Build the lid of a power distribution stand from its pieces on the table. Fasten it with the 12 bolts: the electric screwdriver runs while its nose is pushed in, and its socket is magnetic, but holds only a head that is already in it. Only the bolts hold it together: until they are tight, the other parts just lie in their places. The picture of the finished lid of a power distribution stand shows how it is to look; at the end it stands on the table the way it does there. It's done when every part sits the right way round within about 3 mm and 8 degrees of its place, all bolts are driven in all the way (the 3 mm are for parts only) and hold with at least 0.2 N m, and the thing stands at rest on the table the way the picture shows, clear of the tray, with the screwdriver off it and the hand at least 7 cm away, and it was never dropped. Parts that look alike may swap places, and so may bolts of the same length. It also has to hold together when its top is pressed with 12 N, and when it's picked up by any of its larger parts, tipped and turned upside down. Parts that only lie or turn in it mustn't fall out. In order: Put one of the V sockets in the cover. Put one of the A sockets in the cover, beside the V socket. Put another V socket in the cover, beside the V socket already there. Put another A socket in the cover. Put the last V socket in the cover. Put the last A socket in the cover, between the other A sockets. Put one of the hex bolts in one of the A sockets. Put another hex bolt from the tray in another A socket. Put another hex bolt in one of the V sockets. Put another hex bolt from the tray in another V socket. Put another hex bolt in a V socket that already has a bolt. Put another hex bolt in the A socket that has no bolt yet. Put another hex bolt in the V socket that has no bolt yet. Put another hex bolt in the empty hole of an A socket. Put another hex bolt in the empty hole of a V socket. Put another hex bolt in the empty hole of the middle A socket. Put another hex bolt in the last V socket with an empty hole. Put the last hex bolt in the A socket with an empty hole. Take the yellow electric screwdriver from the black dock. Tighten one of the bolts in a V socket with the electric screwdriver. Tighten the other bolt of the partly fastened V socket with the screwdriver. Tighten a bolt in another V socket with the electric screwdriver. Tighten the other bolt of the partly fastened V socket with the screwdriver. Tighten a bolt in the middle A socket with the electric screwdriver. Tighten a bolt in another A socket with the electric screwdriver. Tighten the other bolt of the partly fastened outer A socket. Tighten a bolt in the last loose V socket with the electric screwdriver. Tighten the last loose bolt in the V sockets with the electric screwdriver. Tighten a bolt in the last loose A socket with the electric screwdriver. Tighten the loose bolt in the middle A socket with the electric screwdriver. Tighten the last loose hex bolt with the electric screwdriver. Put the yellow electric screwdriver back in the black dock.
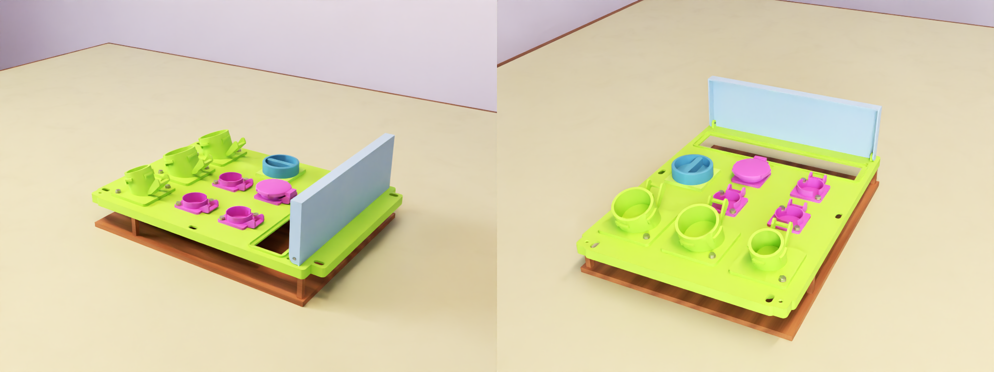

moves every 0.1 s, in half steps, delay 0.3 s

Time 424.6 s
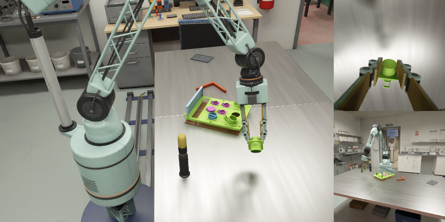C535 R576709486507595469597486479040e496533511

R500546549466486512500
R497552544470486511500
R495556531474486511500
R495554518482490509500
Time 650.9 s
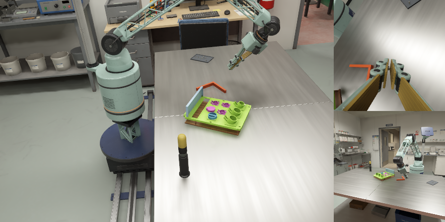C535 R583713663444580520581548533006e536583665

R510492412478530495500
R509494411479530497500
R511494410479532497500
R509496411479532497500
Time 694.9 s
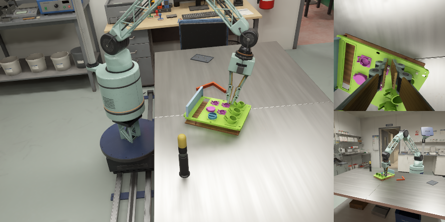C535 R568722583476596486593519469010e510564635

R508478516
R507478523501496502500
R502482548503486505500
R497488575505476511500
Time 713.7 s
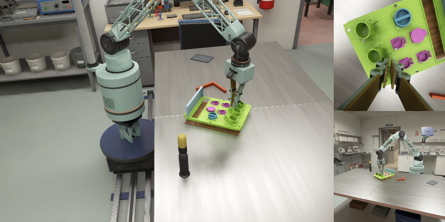C535 R570719564496599510447490584006e500565618

R500506500
R500506500
R499504498501498497500
hold
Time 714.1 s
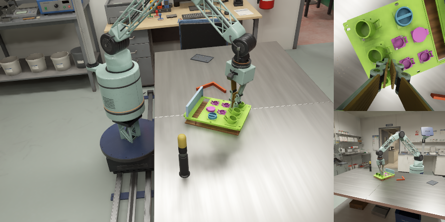C535 R570720564496599510447490584006e501566618

R498502501502500495500
R501504502502502495500
R500504500502502495500
R498504501501500493500
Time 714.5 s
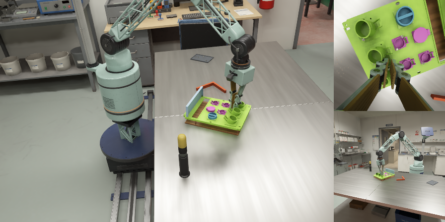C535 R570721563497599510446490584006e500566617

R497504504494500483500
R496506504488500475500
R494502505485500474500
R496502504488500479500
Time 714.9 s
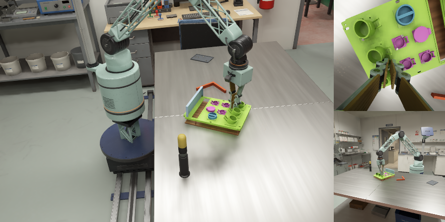C535 R570721564502599511446491584006e498564617

R495502503491500482500
R496502502493498486500
hold
hold
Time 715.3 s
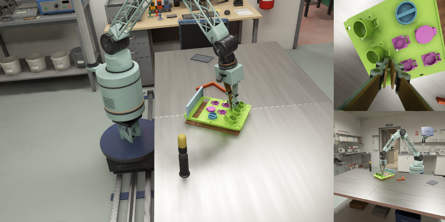C535 R569722564519598502446508584006e491556620

R500500500
hold
hold
hold
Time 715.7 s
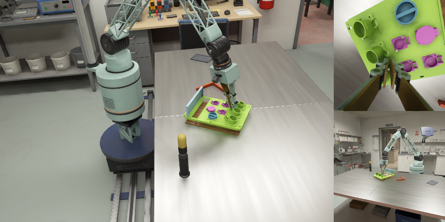C535 R568722565526597499446515583006e488553621

hold
hold
hold
R500500500500500500515
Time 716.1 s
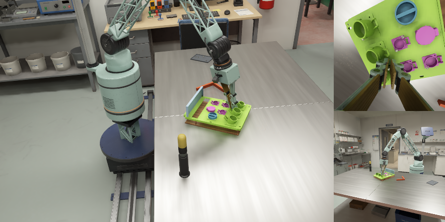C535 R568722565525597500446514583006e488553621

R500500500500500500504
hold
hold
hold
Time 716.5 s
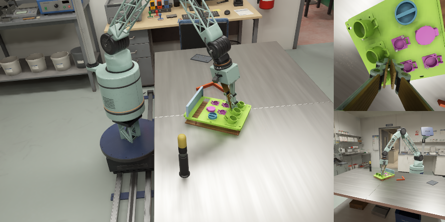C535 R568722565525597500446514583006e488553621

hold
hold
hold
hold
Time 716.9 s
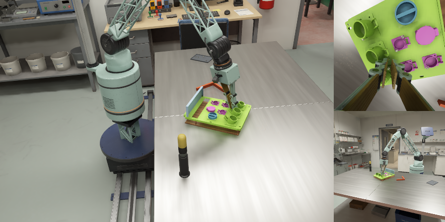C535 R568722565525597500446514583010e488553621

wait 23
R497496499
R496490500
R493484499
R491480500
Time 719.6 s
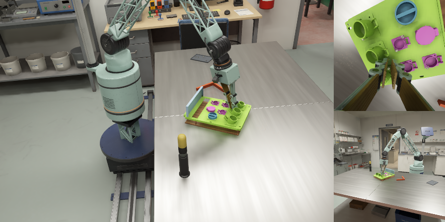C535 R568722565525597500446514583010e488553621

R491474504498500501500
R492468515496498500500
R501464547492492502500
R510462578488486504500
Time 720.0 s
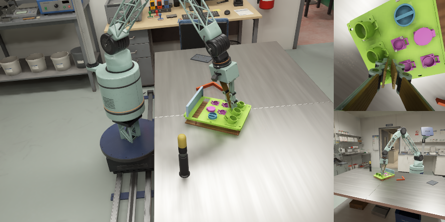C535 R567719565525597499446515583010e486551622

R512468601485482505500
R509474603483480506500
R506478606481478507500
R502482608481478507500
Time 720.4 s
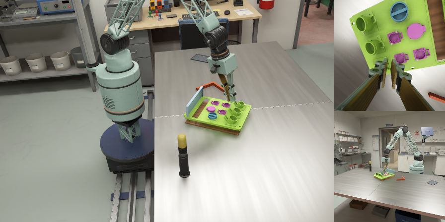C535 R567712573525597496442519579010e484544631

R501484606479478508500
R501488600479478508500
R501490597481476507500
R499492592481476507500
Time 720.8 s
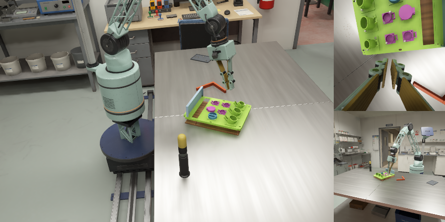C535 R569707595523596485430527566010e483536650

R498494590481476507500
R499498592481476507500
R498500595479476508500
R497502597477476507500
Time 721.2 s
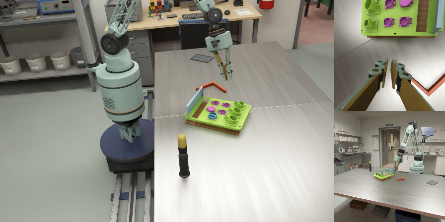C535 R569704616522594474419532549010e483532666

R496502596477474507500
R493504595479474506500
R493506593479474508500
R492508596479474506500
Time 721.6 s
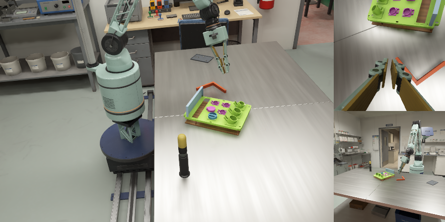C535 R569704636523590463411535528010e485531681

R489508595477474507500
R489506595477476507500
R489508595478476509500
R489512595479474508500
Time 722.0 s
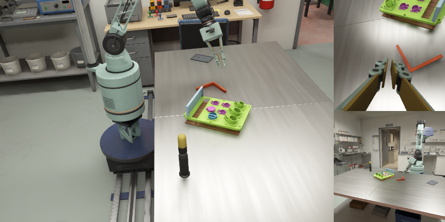C535 R568704656527584453406533505010e487532697

R487514596479474506500
R487516596479474506500
R488516597477476507500
R485520597477476507500
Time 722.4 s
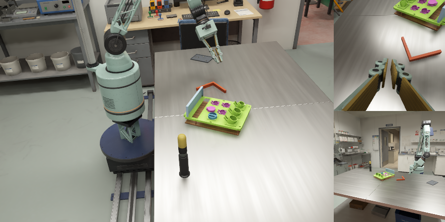C535 R566706677533577445406528482010e490535715

R483524600479476506500
R476524601479476508500
R475526602479476508500
R474530600480476505500
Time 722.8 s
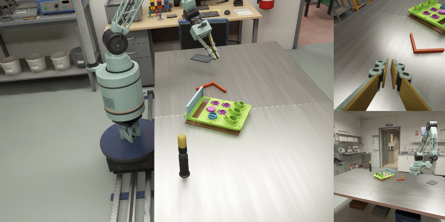C535 R564709697540568439410519461010e493542736

R474534600482478504500
R473536598483480506500
R472538592485482505500
R475540580487486504500
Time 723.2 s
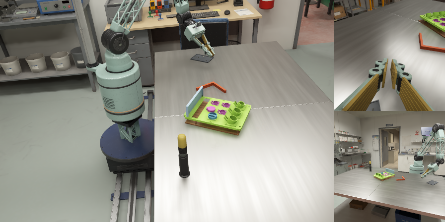C535 R559714719549561437418507444010e493551758

R483540555493490504500
R492538529496494502500
R496528506
R500522500
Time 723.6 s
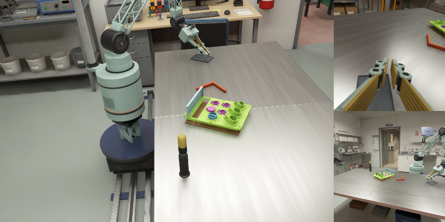C535 R553722738555554437426497433010e490562779

R501512497
R502512499
R500508500501500502500
R500508500
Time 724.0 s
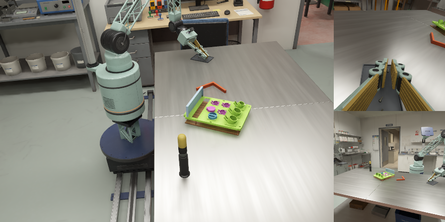C535 R552728742556553437427496432010e491569786

hold
R502504499
hold
R502504499
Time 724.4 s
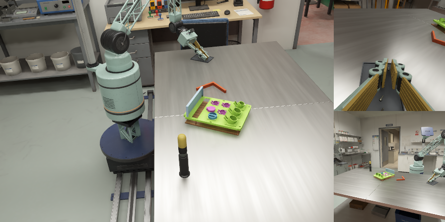C535 R552730742556554437427495431010e492570786

R500502500
hold
hold
hold
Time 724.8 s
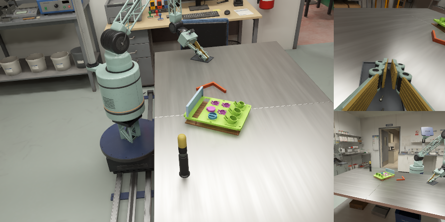C535 R552731742556554437427495431010e493571786

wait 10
R500500500500500500490
hold
hold
hold
hold
hold
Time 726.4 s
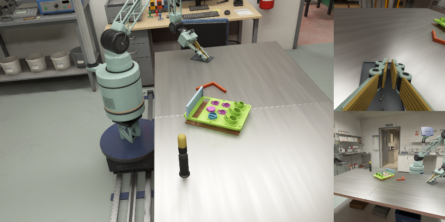C535 R552731742556554437427495431008e493571787

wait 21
R500496500
R500492500
R500484500
R499478498
R499464485504506500500
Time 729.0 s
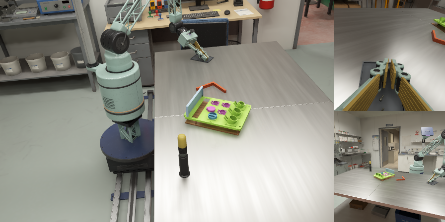C535 R552731742556554437427495431006e493571786

R503450465509512500500
R506448435513518500500
R506456412516522501500
R504464400515526499500
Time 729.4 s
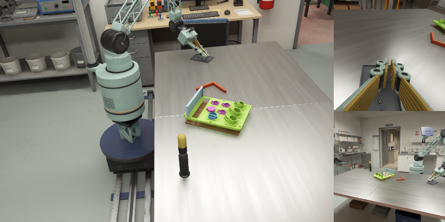C535 R552726741555554437427496432006e491566783

R502470401518528500500
R499476404518530500500
R498480405518530500500
R499484409518530500500
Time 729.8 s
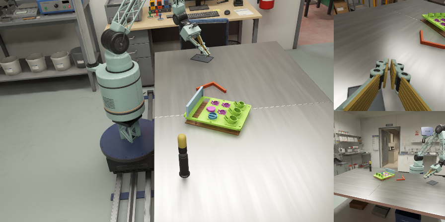C535 R553716724546562436417503444006e491552763

R505486411520528499500
R506488412520530499500
R502488414520530499500
R502490414520530499500
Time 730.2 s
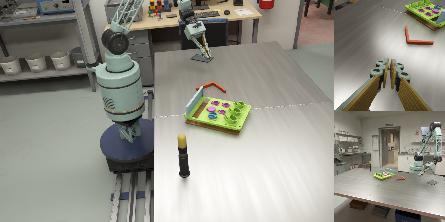C535 R552712704533571437408510463006e491542742

R503490411520528499500
R504492413520528499500
R503492416520530499500
R505490420519530497500
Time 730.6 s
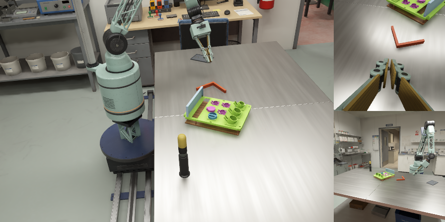C535 R553710685520580443402514486006e490536723

R503490420519530497500
R501490421519528497500
R500494420520528499500
R502492419520530499500
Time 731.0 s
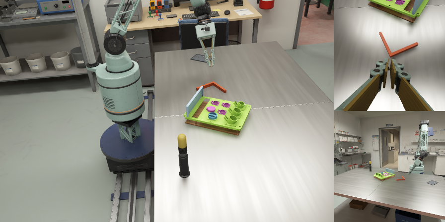C535 R554709667509588453402515509006e489533704

R503492420520530499500
R503492420520530499500
R504494418519528497500
R505494415517528498500
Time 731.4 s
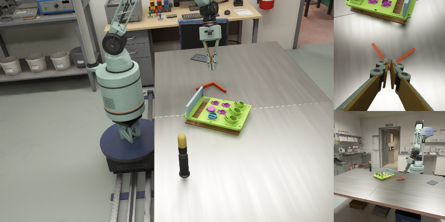C535 R554707650501594466406512532006e487531688

R505492415517528498500
R502494414518530500500
R501496412520530499500
R501498412520528499500
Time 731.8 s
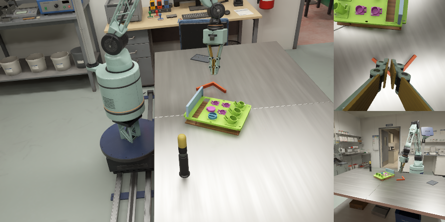C535 R554706633496598481415506553006e486532673

R501498412519528497500
R505500411519528497500
R505502406519528497500
R504506404518528500500
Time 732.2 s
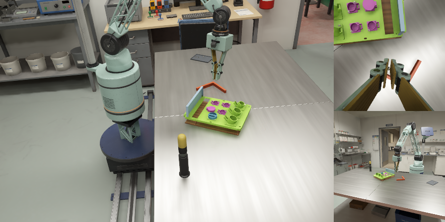C535 R554705615493600497429497570006e486536656

R502506401518528500500
R505512397517526498500
R505518397516526496500
R504534413514522497500
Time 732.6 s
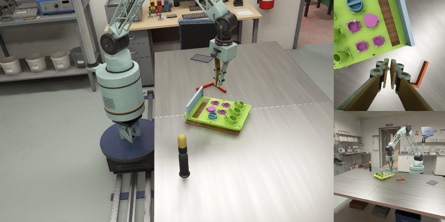C535 R554705596495599513444486582006e487543638

R500544433511518499500
R499548462504512500500
R499542485
R500530500
